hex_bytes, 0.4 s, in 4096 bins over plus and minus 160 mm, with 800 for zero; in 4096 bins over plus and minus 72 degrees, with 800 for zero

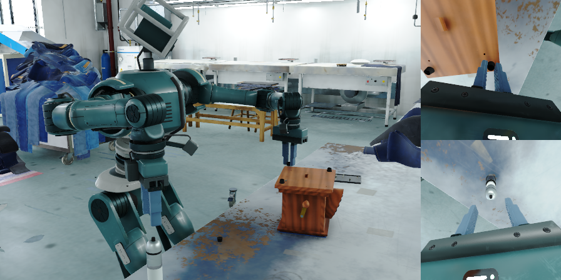R -124 351 821, 0 100 0, 37 0 -93, 56. L 263 435 1447, 0 100 0, -78 0 62, 15. Base. Camera 623, 0 24 97, 100 2 0

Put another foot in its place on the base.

8008008008008008007EB7F980187C800800800E2C800800800
